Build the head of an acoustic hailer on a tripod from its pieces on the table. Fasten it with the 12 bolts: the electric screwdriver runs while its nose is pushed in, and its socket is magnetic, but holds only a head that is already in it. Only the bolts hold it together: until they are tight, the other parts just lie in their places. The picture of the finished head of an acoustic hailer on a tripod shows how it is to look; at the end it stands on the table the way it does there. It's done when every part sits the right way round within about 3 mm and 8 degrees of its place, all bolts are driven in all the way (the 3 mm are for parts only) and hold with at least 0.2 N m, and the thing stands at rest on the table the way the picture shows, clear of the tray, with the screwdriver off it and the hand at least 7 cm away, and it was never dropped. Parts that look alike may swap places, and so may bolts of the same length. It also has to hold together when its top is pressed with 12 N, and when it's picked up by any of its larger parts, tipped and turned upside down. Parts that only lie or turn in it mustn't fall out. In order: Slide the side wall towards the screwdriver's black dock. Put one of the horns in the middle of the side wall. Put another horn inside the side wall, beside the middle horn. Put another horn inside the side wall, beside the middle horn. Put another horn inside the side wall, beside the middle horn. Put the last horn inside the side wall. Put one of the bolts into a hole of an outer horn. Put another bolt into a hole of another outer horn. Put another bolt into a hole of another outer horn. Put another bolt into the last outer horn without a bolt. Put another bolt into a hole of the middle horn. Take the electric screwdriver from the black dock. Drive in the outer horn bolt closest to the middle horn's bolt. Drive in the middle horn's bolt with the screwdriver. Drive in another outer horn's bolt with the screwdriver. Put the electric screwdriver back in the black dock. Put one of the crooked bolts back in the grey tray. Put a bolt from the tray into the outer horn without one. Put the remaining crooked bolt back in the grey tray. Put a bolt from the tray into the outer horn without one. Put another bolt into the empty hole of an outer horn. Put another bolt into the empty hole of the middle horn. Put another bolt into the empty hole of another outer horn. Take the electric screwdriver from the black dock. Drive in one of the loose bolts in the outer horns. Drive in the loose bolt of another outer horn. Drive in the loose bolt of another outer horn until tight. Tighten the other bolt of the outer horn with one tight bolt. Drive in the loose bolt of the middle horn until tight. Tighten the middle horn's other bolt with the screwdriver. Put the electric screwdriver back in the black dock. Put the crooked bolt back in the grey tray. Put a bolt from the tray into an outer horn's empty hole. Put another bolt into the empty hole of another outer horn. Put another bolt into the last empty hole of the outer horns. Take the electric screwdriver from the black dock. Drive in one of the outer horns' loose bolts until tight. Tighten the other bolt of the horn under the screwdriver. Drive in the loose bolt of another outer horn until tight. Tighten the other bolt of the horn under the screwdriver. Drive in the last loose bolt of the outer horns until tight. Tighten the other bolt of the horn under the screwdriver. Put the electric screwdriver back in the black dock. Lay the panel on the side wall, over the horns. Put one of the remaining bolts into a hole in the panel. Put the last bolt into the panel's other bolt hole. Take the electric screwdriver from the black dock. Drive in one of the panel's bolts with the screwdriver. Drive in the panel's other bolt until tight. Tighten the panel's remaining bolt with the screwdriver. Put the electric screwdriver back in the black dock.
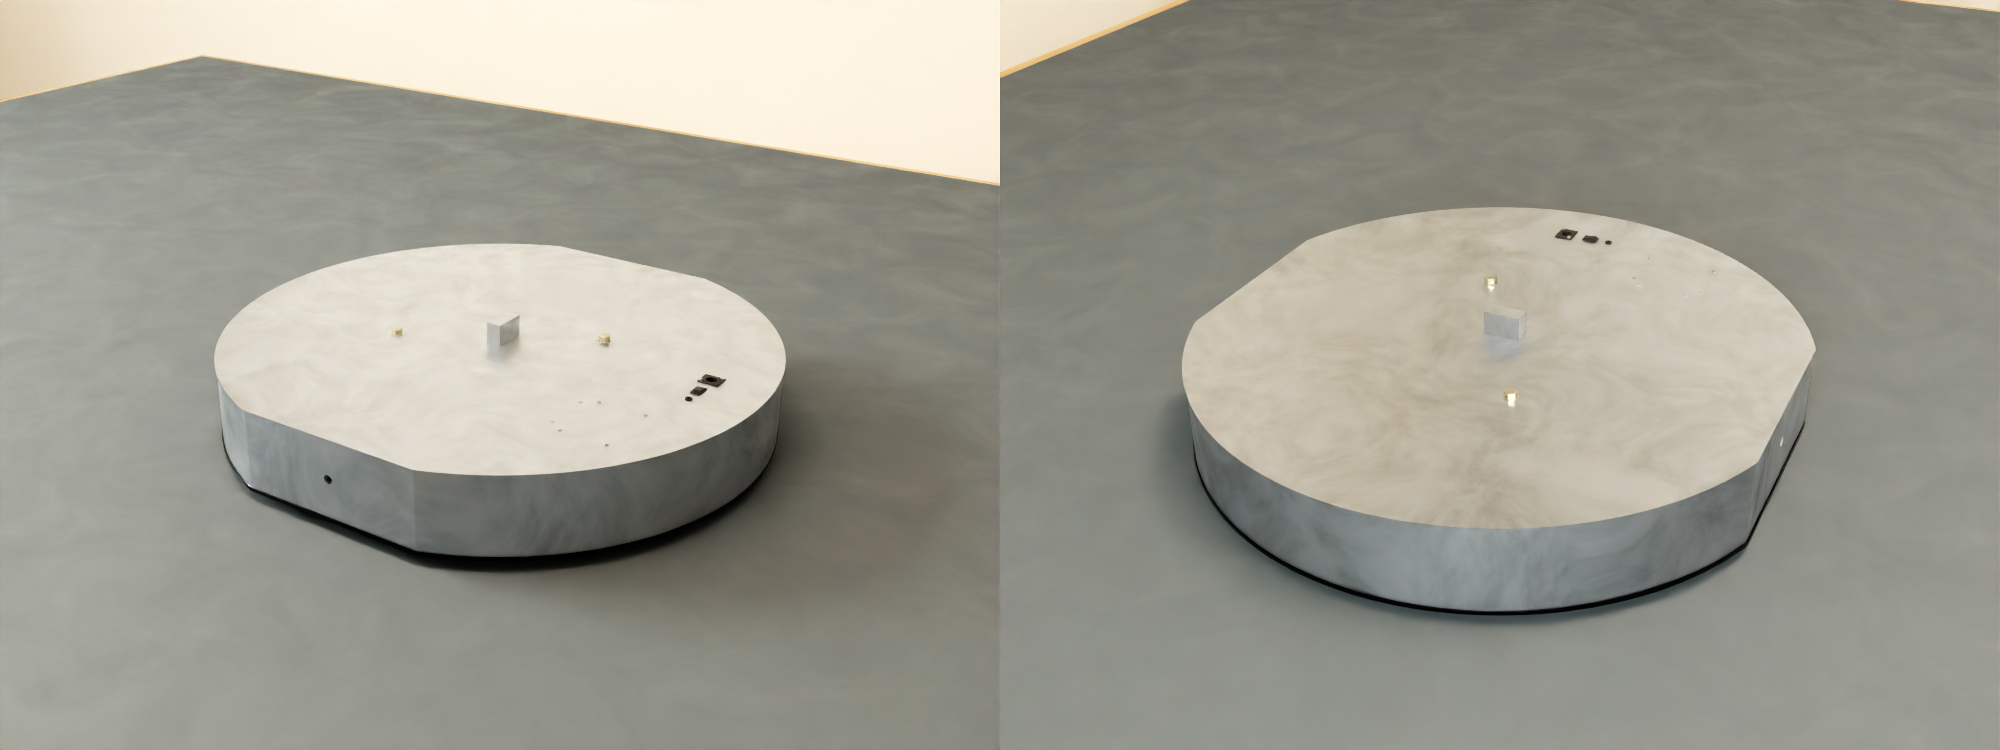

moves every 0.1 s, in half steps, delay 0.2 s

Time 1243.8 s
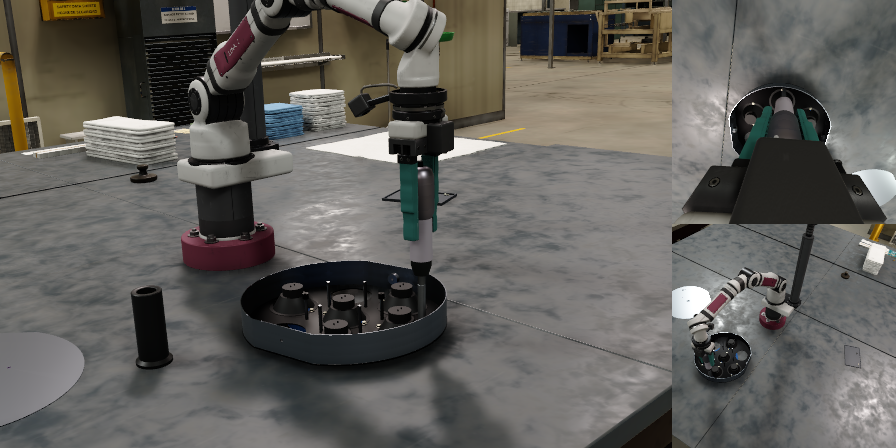C516 R522570487500600498437498422035

hold
hold
hold
hold
R500498500
hold
R500496500
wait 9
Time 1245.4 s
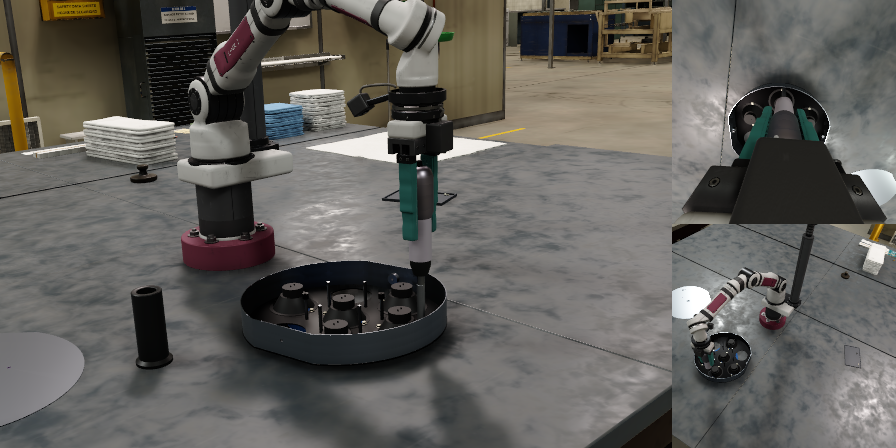C516 R521570487500600498437498422035

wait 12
R502488500
R502474500
R504470498
R508474498
R508484498
hold
hold
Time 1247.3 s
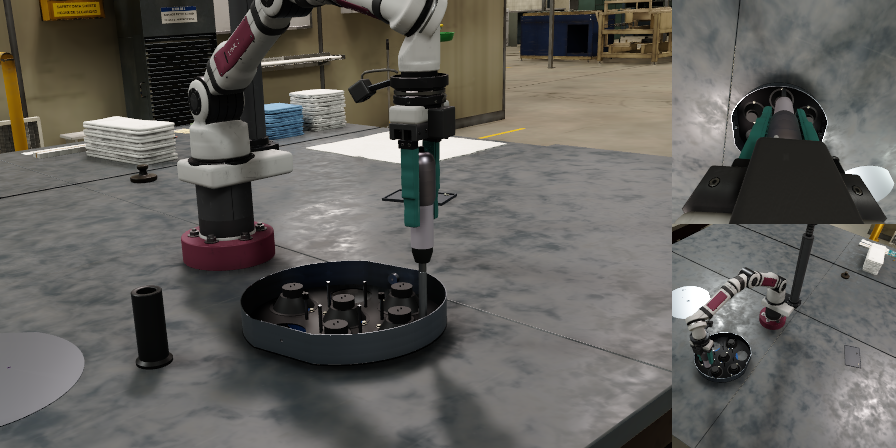C516 R523564487500600498437498422035

hold
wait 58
R498504502
R496518504
R494532508
R494528508
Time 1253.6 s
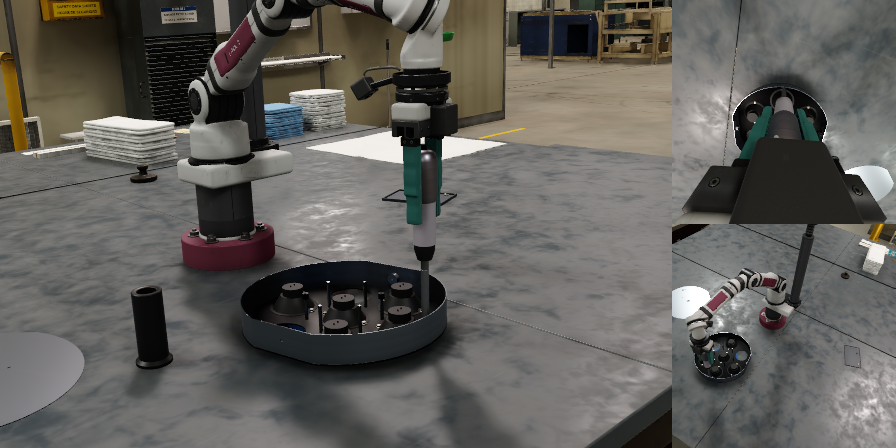C516 R523566487500600498437498422035

R496512504
hold
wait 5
R500498502
R502498504498500502500
R502498504496500502500
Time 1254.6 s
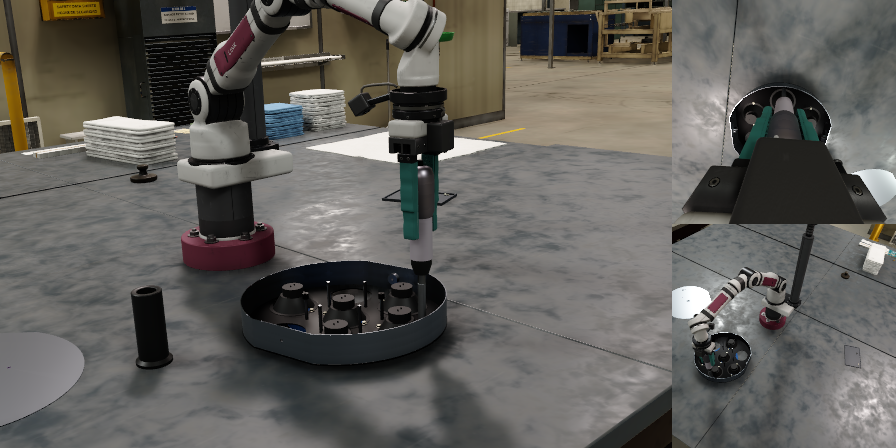C516 R522570488500600498437498422035

hold
R500498502
hold
hold
hold
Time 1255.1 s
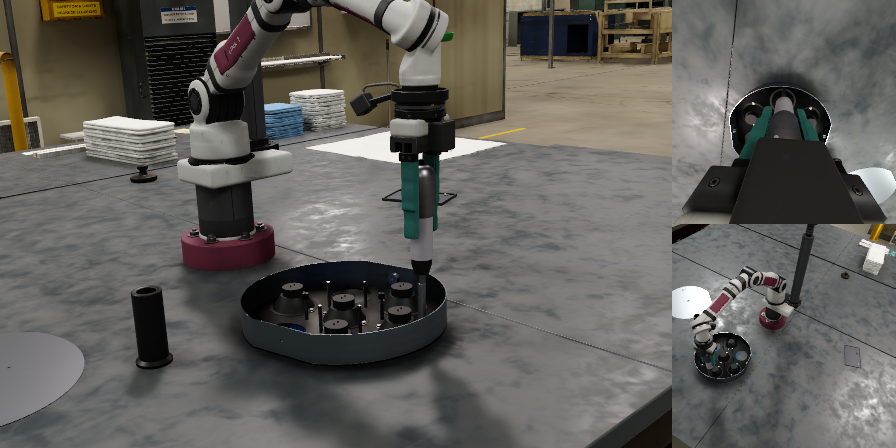C516 R522570489499600496437496422035

hold
hold
R500500500
R500502500
hold
R500500500
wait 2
